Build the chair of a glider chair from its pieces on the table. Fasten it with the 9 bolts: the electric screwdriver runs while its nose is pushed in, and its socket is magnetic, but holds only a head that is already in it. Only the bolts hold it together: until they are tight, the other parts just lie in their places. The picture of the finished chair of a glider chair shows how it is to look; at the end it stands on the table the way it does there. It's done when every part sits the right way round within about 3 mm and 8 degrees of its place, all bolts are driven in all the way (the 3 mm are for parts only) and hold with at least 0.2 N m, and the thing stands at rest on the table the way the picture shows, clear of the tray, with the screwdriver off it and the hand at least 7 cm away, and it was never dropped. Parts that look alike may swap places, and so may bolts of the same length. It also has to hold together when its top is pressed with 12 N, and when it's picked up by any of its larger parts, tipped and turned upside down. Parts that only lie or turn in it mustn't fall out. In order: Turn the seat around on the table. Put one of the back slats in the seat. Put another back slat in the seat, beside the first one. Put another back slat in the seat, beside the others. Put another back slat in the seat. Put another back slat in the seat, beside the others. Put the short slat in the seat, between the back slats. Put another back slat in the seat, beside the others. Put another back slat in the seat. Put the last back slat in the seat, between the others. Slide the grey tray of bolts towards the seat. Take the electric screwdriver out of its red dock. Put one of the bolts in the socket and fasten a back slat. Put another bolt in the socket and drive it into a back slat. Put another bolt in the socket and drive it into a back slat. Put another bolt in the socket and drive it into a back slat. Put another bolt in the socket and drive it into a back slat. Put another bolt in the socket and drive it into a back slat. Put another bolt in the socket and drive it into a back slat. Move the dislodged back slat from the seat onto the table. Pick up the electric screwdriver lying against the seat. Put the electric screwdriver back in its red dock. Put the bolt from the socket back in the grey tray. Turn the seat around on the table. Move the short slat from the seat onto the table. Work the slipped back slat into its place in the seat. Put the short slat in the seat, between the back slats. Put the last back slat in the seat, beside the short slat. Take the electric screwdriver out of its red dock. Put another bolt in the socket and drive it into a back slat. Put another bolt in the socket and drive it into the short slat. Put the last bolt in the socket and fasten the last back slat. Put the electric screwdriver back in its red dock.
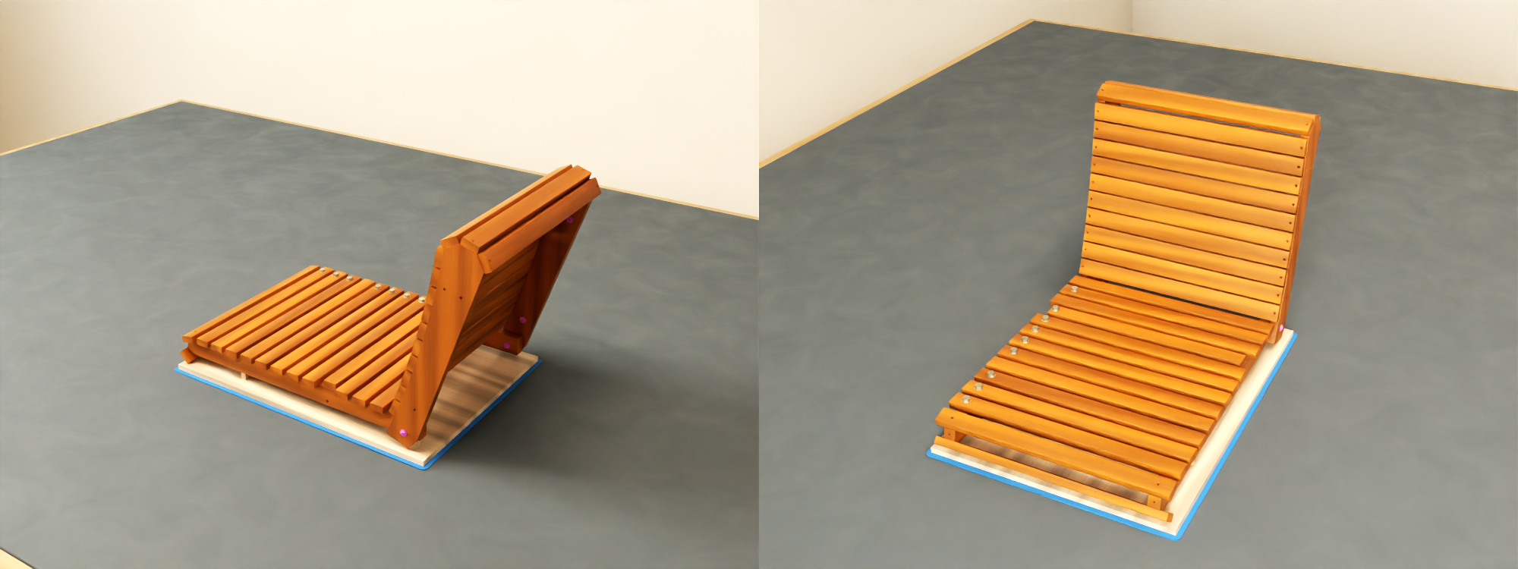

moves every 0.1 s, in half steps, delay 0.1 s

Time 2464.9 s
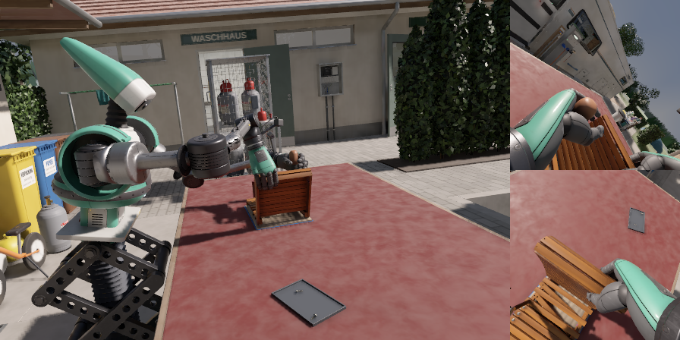C513 R510581536509588547529543414000t518539623i520555621m505550626r488550619l473560608e471538456 L533570562493499400400500507016t515469625i521437626m504438625r487437621l473435609e429583612

hold
hold
hold
hold
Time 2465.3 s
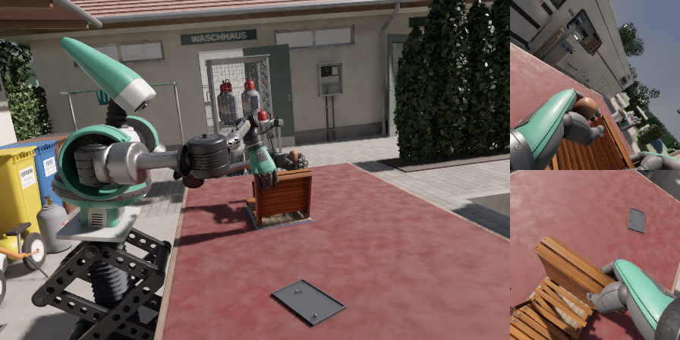C513 R510581536510588547529543414000t517539623i520556621m503549626r488550619l473560608e471537456 L533570562493499400400500507016t515469625i521437626m504438625r487437621l473435609e429583612

hold
hold
hold
hold
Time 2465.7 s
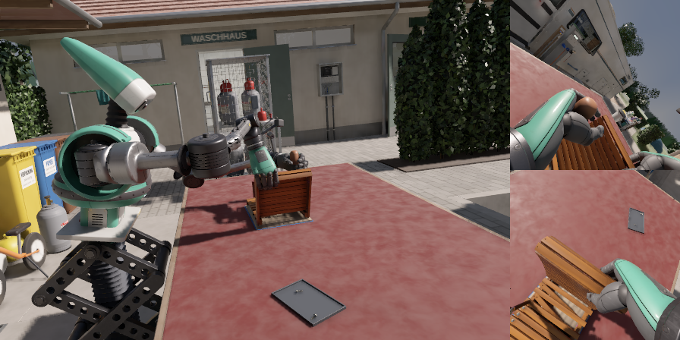C513 R510581536509588546529542414000t517539623i520555621m503549626r488550619l472560608e471537457 L534570562493499400400500507016t515469625i521437626m504438625r487437621l473435609e429583612

hold
Rt504541476i500488496
hold
hold
